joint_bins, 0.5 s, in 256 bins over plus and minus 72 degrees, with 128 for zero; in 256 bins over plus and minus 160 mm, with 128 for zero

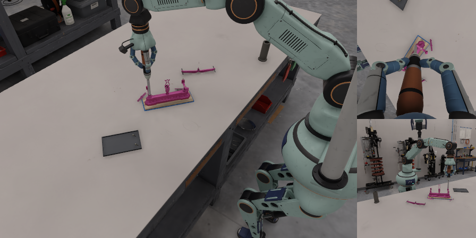R joints -16 45 50 -3 77 52, 610 174 224, -2 -2 -100, 82 -57 -1, 22, tips 0 -25 145, 15 7 144, -15 7 144. Torso joints 253. Base. Camera -13 787 836, 42 -55 -73, -80 -60 -1

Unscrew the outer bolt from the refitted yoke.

127 127 130 126 125 43 14 128 128 128 128 128 128 128 128 128 128 128 128 128
